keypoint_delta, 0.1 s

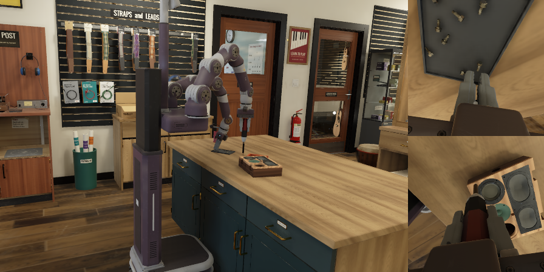R 253 327 1922, 0 100 0, 100 0 2, 31. L 104 523 2263, -31 94 14, -42 0 -91, 8. Base. Camera 554, 1 19 98, 100 -3 0

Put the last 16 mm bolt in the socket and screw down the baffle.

R499500498532501500470501499 L499504499498499497502499505 B500500500
